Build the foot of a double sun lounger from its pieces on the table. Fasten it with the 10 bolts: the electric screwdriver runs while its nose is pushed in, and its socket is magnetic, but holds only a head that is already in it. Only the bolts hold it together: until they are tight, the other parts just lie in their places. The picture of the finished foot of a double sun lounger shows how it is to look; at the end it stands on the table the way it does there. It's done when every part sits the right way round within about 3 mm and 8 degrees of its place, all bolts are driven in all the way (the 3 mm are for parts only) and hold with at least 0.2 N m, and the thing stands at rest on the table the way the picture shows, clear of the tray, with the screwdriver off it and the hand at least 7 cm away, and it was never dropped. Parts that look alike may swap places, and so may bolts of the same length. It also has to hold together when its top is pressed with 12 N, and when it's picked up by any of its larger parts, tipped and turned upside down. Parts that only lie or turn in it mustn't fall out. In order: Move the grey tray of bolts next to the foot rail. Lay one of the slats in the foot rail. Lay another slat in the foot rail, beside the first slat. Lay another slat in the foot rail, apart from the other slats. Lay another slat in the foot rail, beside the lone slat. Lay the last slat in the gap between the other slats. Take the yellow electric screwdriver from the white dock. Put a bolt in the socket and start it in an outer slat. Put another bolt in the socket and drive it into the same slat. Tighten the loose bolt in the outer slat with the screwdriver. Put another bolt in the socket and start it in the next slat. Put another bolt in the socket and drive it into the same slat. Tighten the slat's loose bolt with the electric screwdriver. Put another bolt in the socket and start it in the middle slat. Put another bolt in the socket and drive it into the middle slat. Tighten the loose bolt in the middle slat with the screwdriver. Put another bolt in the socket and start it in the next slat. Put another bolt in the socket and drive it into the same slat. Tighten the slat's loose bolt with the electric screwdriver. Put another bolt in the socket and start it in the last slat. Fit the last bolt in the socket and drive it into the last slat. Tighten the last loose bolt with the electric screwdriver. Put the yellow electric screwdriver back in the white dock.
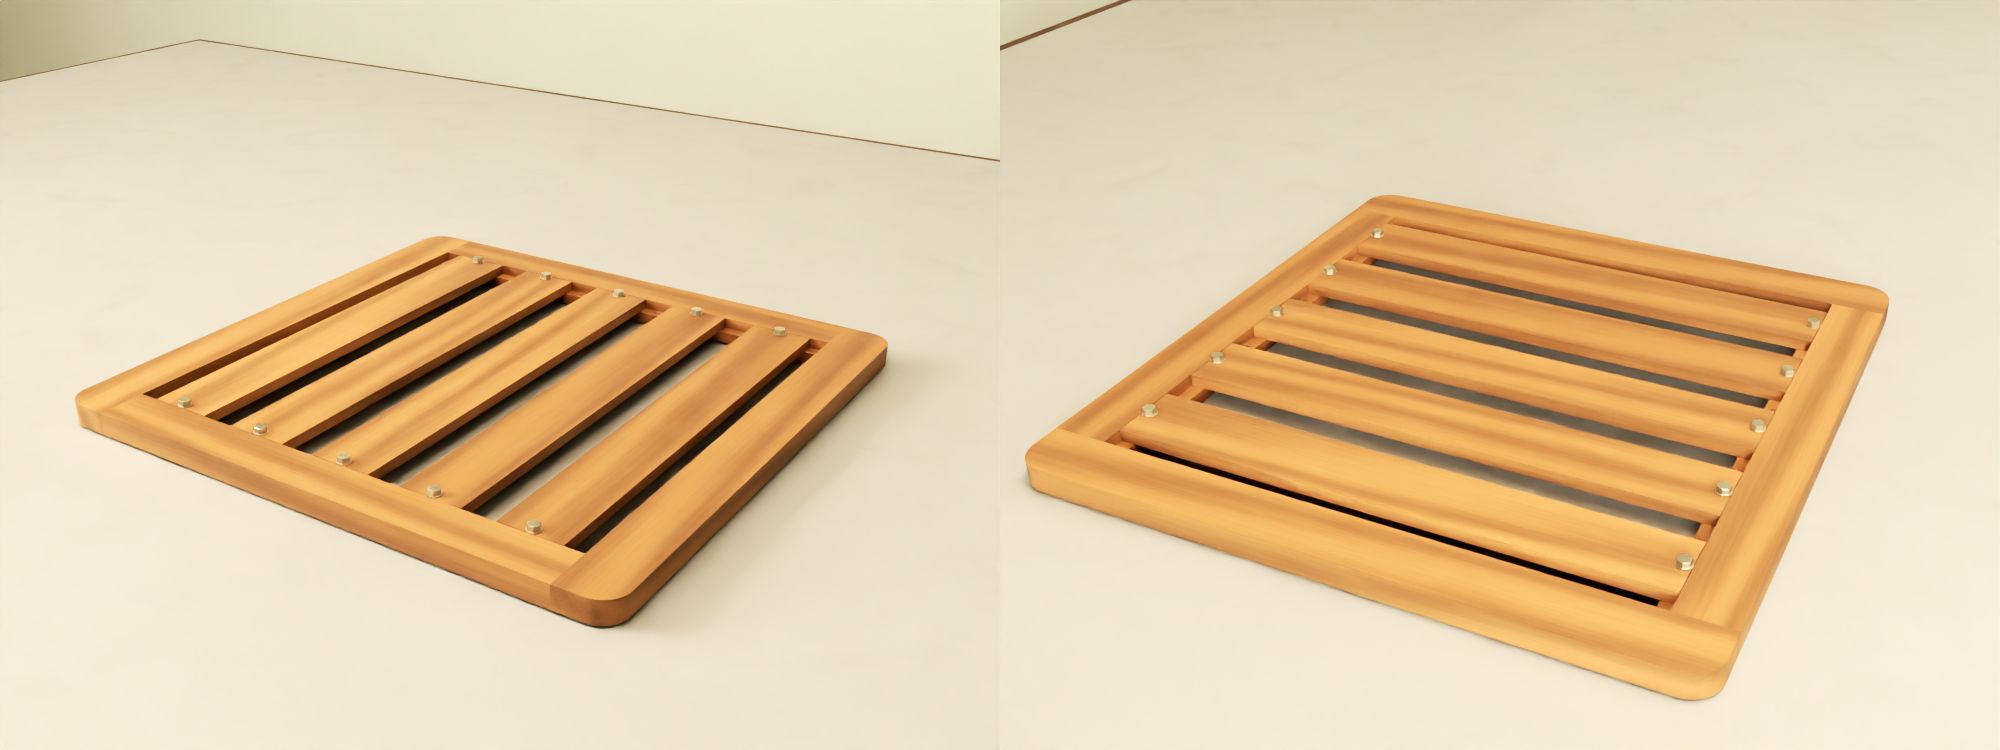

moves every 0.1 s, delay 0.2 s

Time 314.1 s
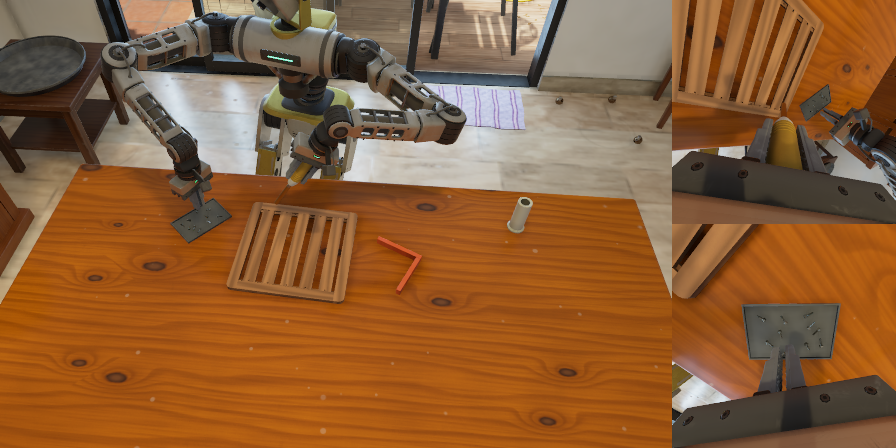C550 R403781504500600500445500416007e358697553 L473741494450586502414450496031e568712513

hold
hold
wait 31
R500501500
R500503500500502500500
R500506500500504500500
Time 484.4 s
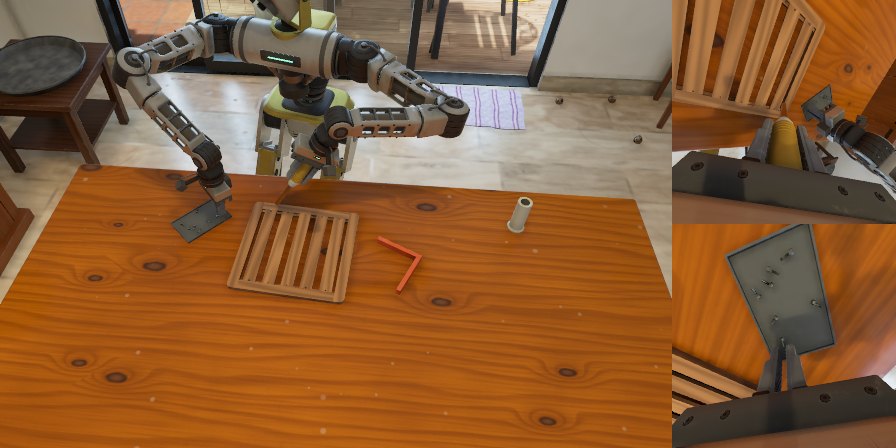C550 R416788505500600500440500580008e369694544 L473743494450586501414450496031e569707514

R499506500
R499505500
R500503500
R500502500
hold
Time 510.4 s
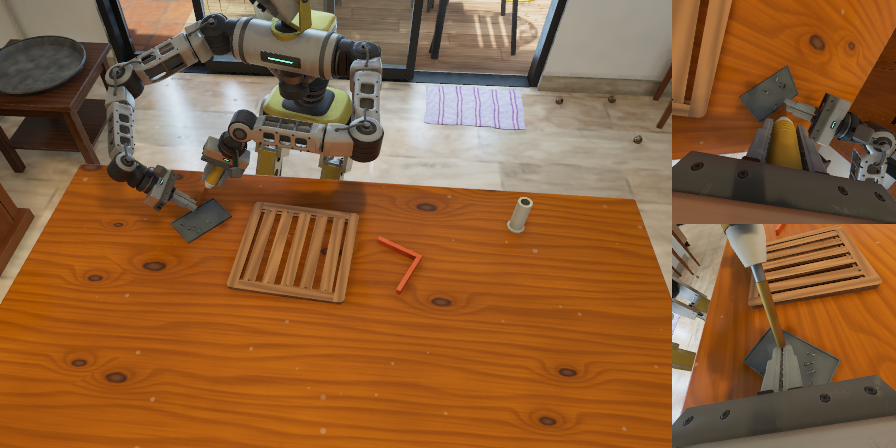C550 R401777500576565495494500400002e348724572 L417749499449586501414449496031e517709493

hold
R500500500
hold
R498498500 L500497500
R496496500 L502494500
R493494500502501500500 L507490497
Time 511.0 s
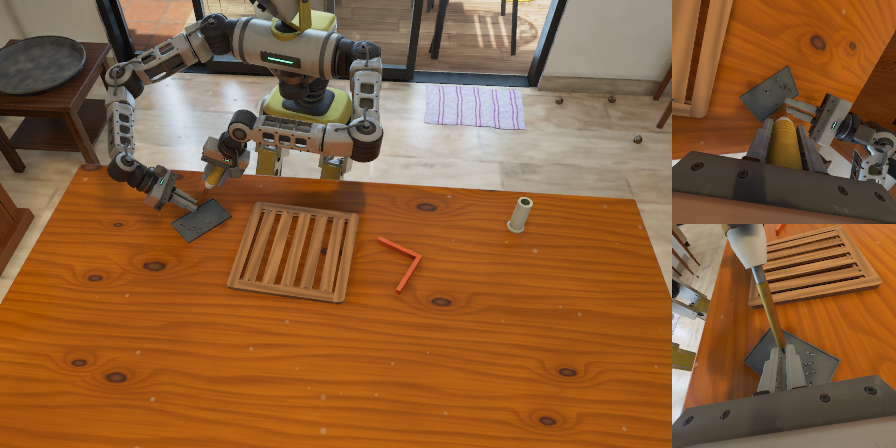C550 R401776500576565495494500400007e348724572 L417749499450586501414450496031e516709493

R491493501505503501500 L512487492500500498500
R492494501509508503500 L518489483500500495500
R496497500514513504500 L521494474500500493500
R500500499519517505500 L525498465499500491500
R503502499521520506503 L527501460499500489500
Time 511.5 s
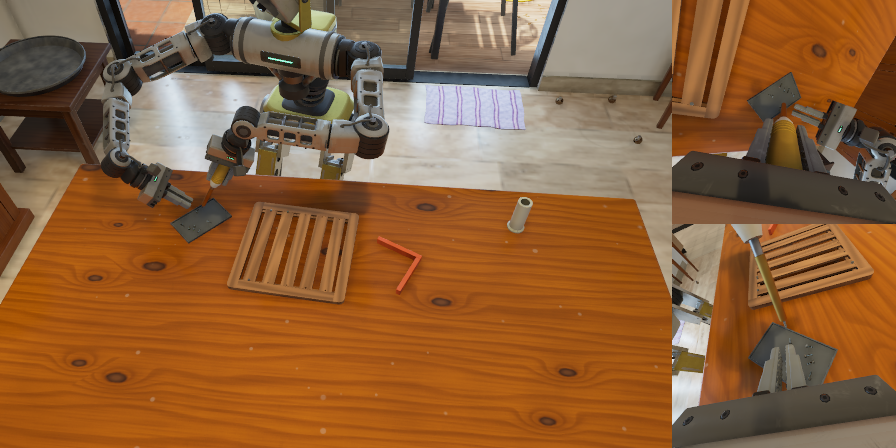C550 R397773500574567495485509401007e347721573 L423745494454589501411454496031e519706493

R504503499521522506500e500487494 L528502456499500488500
R504503499521523507500 L528501456499500488500
R504503499521523507500 L528501456499500488500
R505504499520523506500 L528501456499500488500
R505504499518524506500 L527500455499500488500
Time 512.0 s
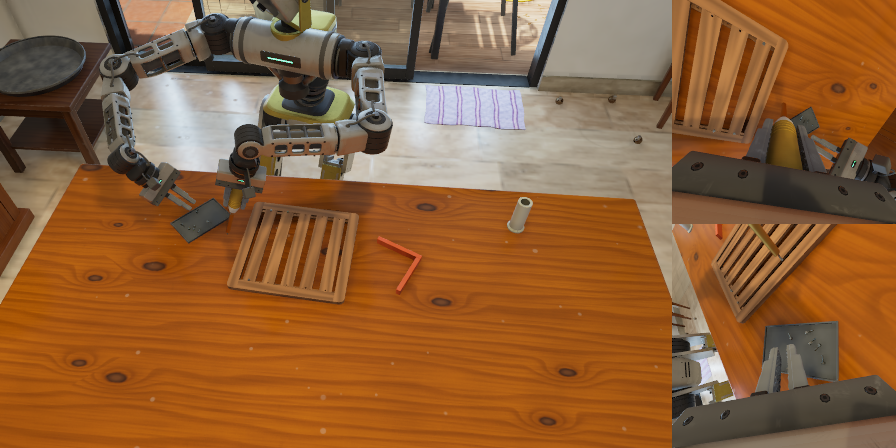C550 R399775500564577496448539424010e347716570 L437746472473596500404473497031e521702493

R504503499518525507500 L527501455498500488500
R504503500518526507500 L525502458498500489500
R504503499517526507500 L522505464499500490500
R504503499516526507500 L516509474499500493500
R504503499515527507500 L510513484499500496500
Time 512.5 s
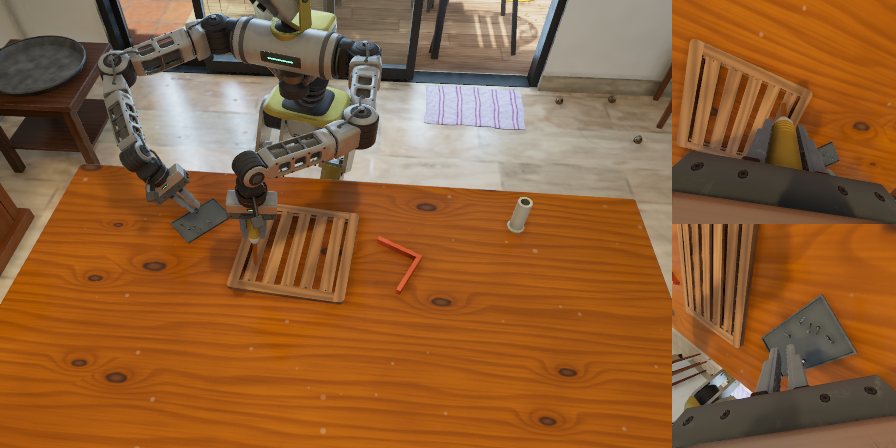C550 R402777499551586497416549476010e349710566 L453747448496600500400496497031e511699494

R504503500514528507500 L505513492499500498500
R504503500514528507500 L501510498
R504503500513529507500e507486489 L499505500
R504502499512529507500
R504502499511529507500
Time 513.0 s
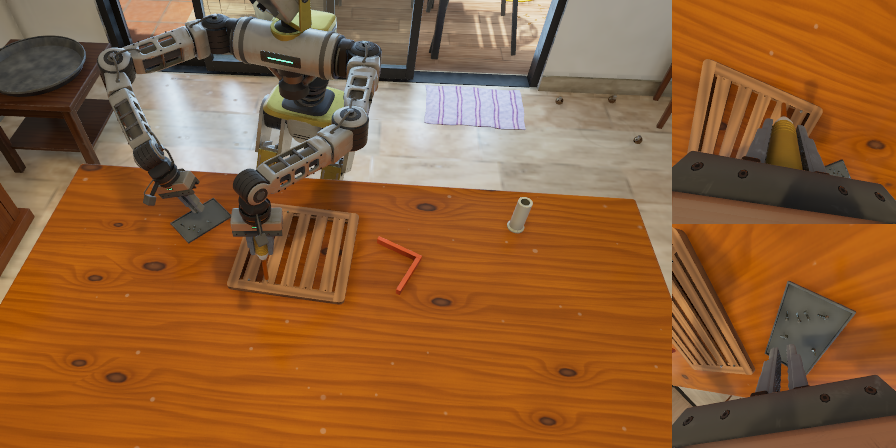C550 R404778499540592497412539527010e351705562 L456753443499600498400499497031e508701494

R504503499510529507500
R504502499509529507500
R504502499509529507500
R504503499508530508500e513487487
R504503499507530508500
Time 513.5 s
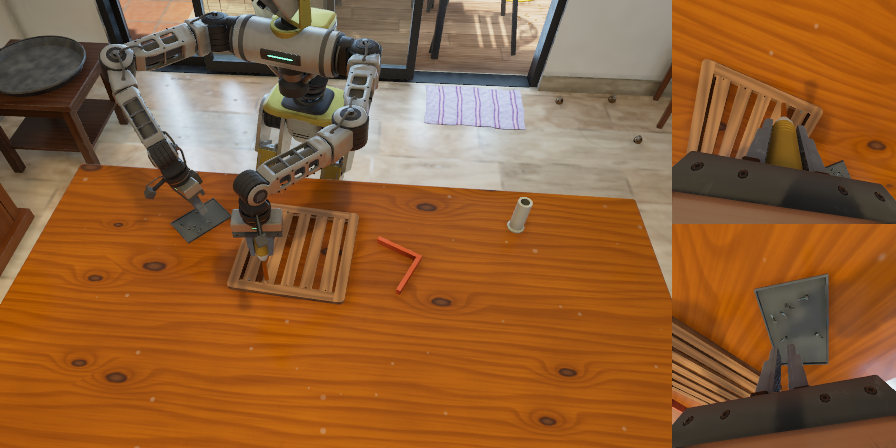C550 R406780498526597498436519574010e355699556 L456753443500600498400499497031e508700494

R504502500506530508500
R504501499505531507500
R504502499504531507500
R504503499503531508500
R503504499502527507500
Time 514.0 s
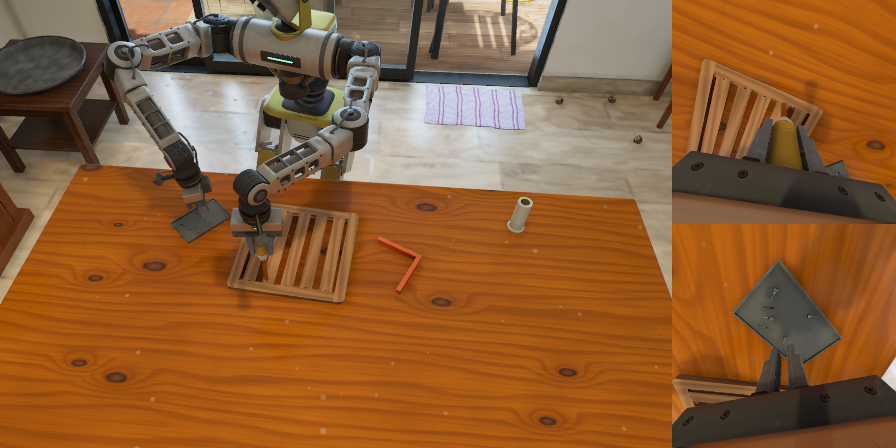C550 R408781498510600499490502599010e363693548 L456753443499600498400499497031e508701494

R502506499502522506500
R501506499501515504500
R501505500500508502500
R501504500
hold
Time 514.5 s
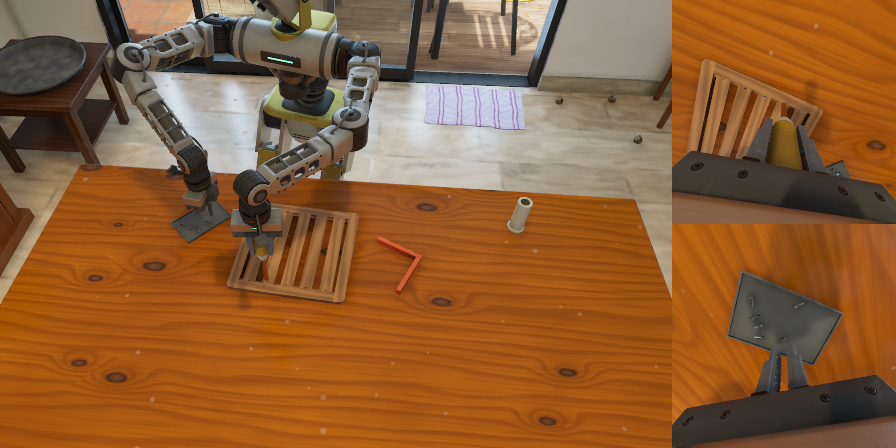C550 R409784497500600500524500597010e369691544 L456753443499600498400499497031e508701494

R500500500
hold
hold
hold
hold
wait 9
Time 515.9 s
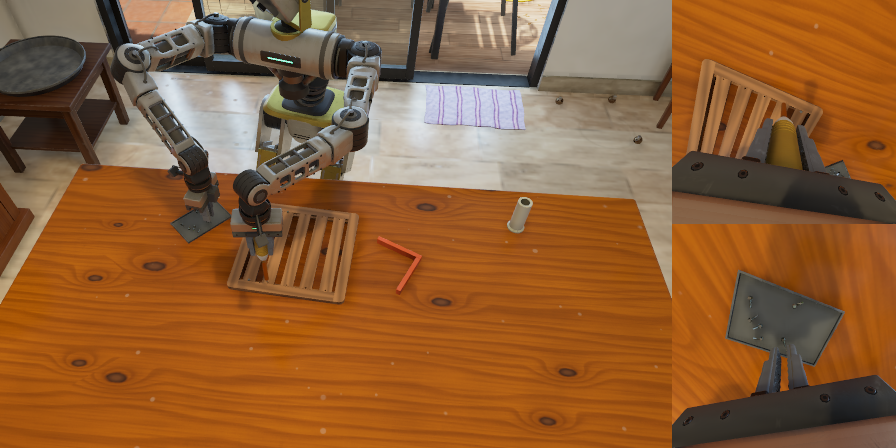C550 R409784497500600499525501597010e369691544 L456753443499600498400499497031e508701494

hold
hold
hold
hold
hold
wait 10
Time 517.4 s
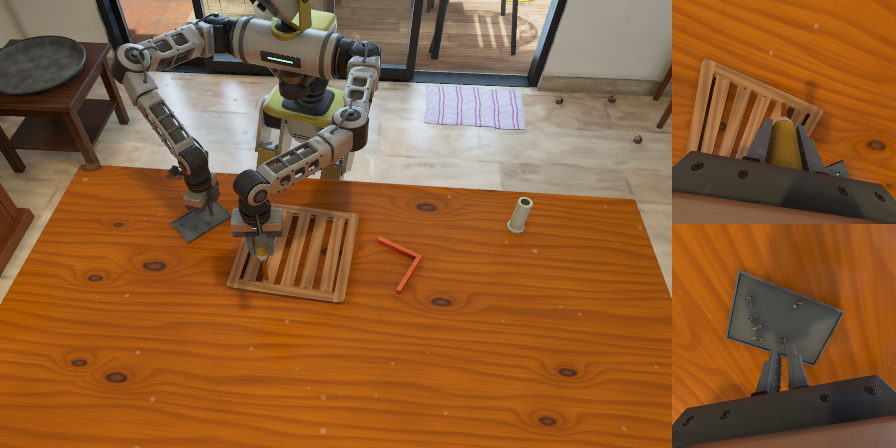C550 R409784497500600499525501597010e369691544 L456753443499600498400499497031e508701494

hold
hold
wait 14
L501500501
L501501502
L500504503
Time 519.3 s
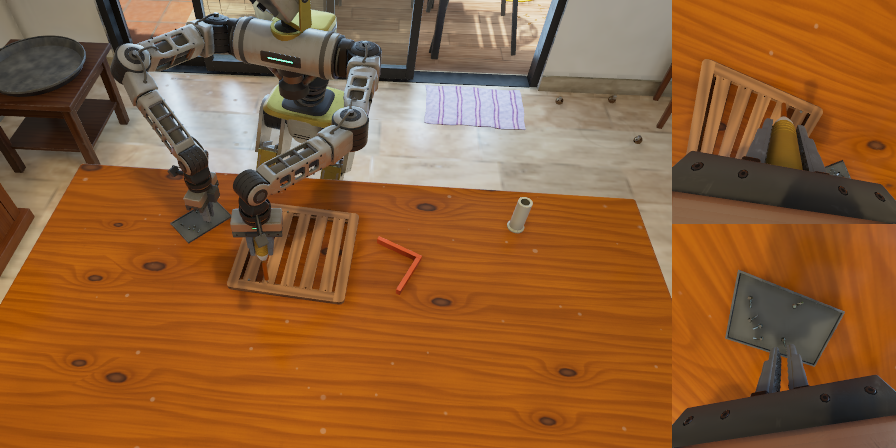C550 R409784497500600499525501597010e369691544 L456753443499600498400499497031e508701494

L500506504
L500507503
L501505502
L500503501
L500502500
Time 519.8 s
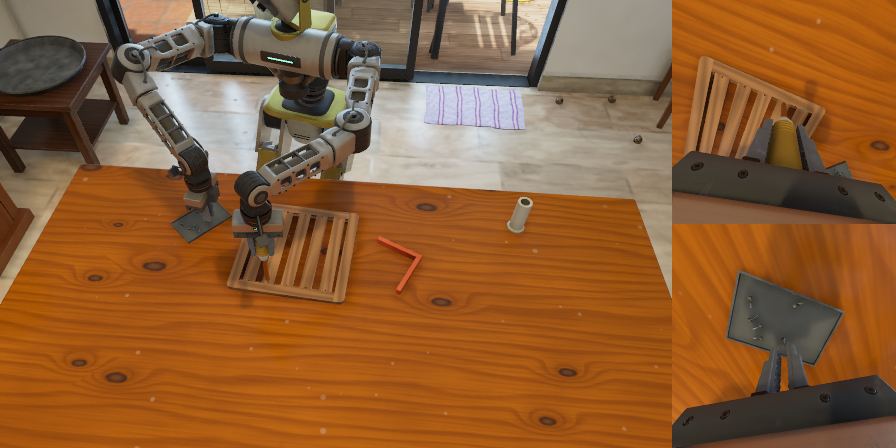C550 R409784497500600499525501597010e369691544 L456756445500600498400499497031e510702494

L500502500
hold
L500503500
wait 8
L501501499
L502499499
L502499500
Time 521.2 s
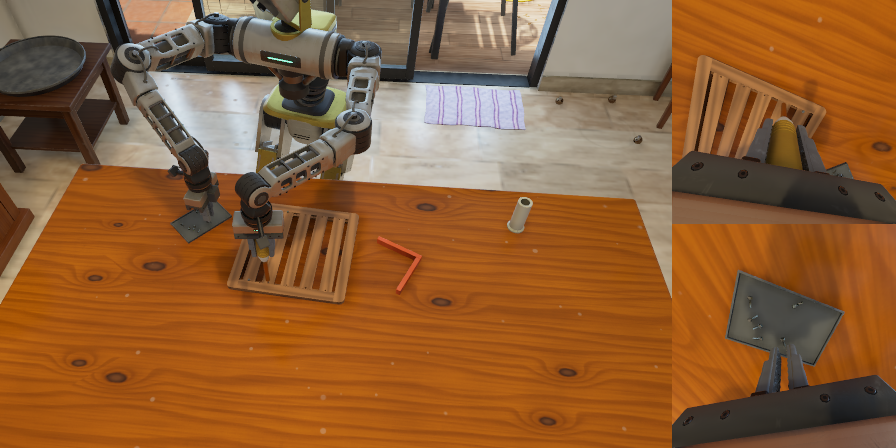C550 R409784497500600499525501597010e369691544 L456757445499600498400499497031e510703494

L501499502
L498499503500500499500
L496499501
L496500499
L498500497
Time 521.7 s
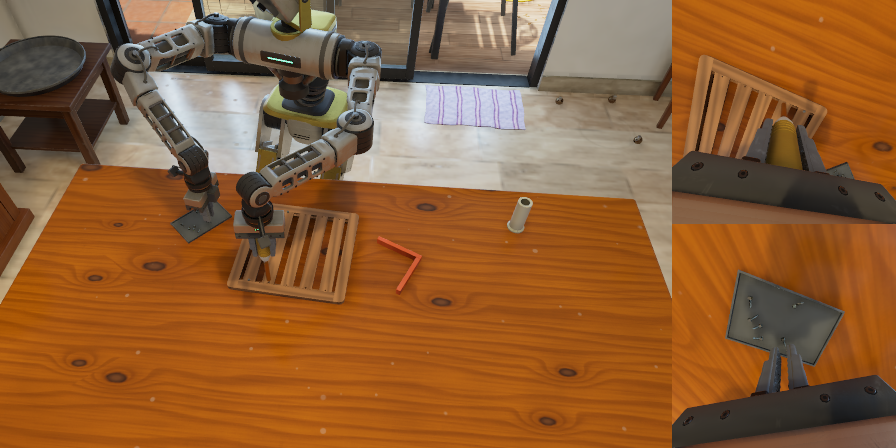C550 R409784497500600499525501597010e369691544 L456757445500600498400500497031e510703494

L501500497
L502499498
L503499500
L502499502
L501499503
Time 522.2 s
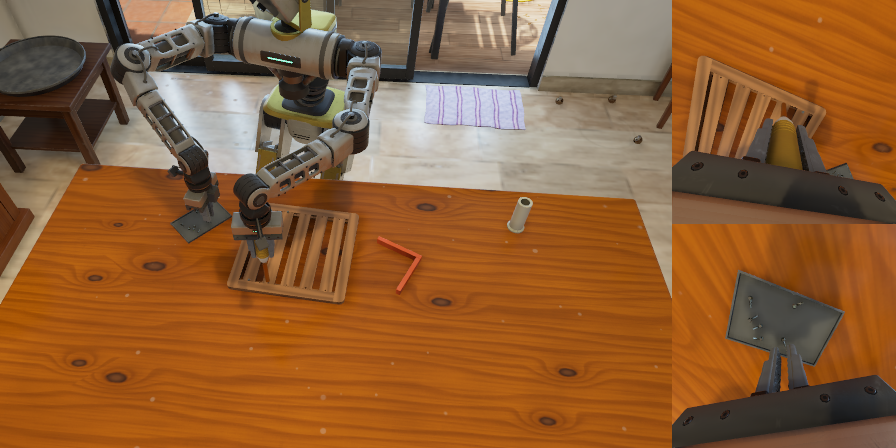C550 R409784497500600499525501597010e369691544 L456757444500600499400500497031e509703494

L499500503
L497500501
L497500499
L499500499
L501500500
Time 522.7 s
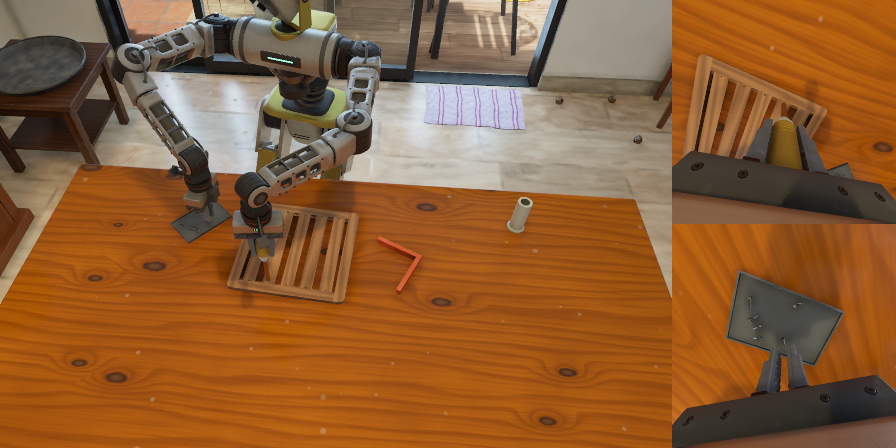C550 R409784497500600499525501597010e369691544 L456757445500600498400500497031e510703494

L502500500
L501500500
hold
L500500500
hold
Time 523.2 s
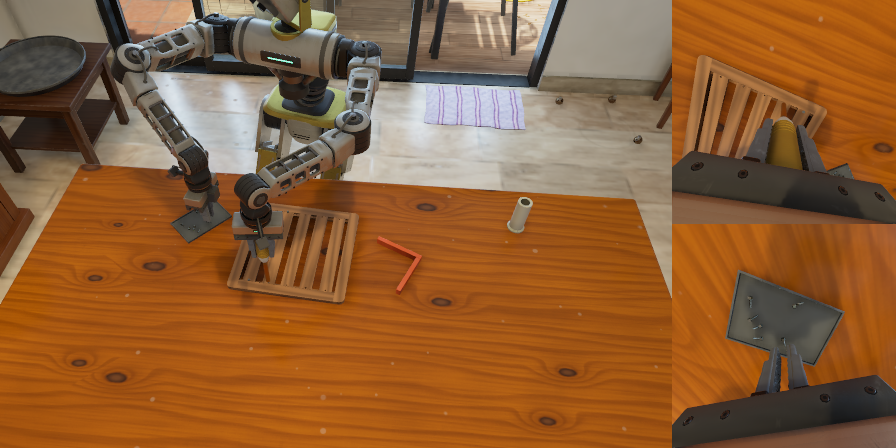C550 R409784497500600499525501597010e369691544 L456758445500600498400500497031e509703494

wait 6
L501500500
L501501500
L500501501
L498500503
L499499501
L501499498
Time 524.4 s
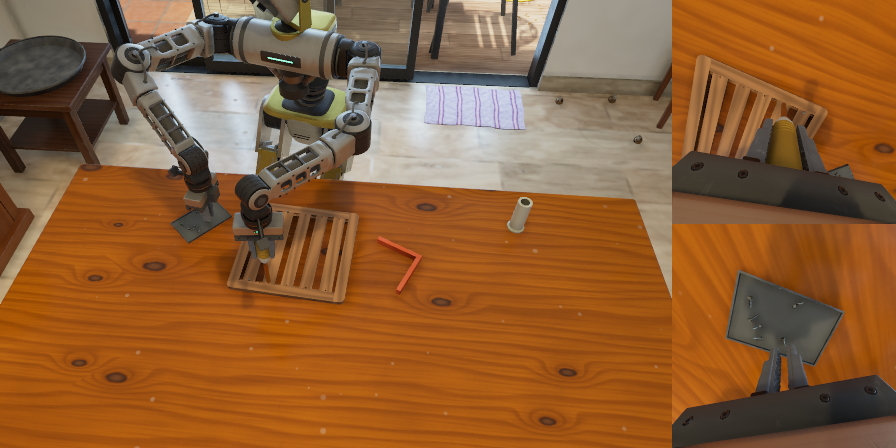C550 R409784497500600499525501597010e369691544 L456758445500600498400500497031e510703494

L502499499
L500499502
L499500502
L498500499
hold
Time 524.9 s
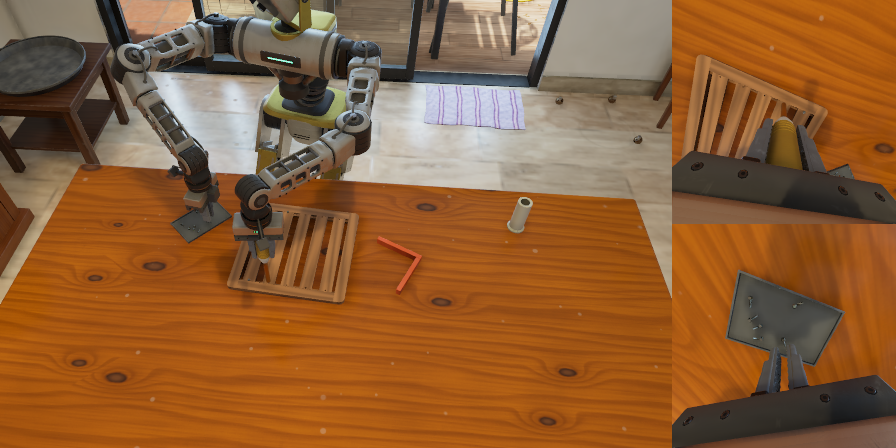C550 R409784497500600499525501597010e369691544 L456758445500600498400500497031e510703494

L500501500
hold
hold
hold
hold
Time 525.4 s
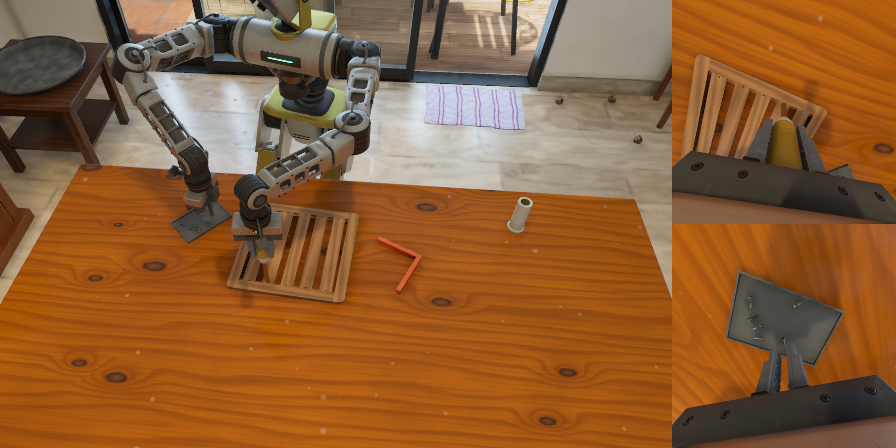C550 R409784497500600499525501597010e369691544 L455758445500600498400500497031e509703494

hold
hold
hold
hold
hold
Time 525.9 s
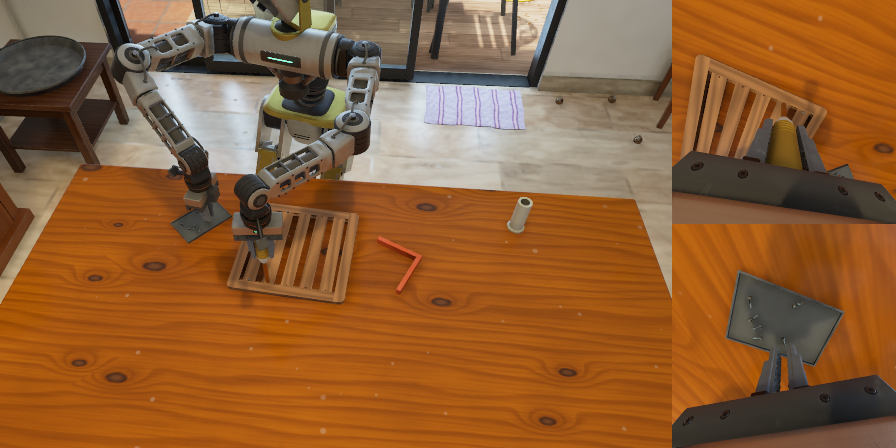C550 R409784497500600499525501597010e369691544 L455758445500600498400500497031e509703494

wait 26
R499502500 L501500500
R499504501500498500500 L501498500
R498507501500497500500 L500498501
R498509502500496500500 L498499501
R497509501500496500500 L499499500
R498508500500497500500 L502500498
R499506500 L502500499
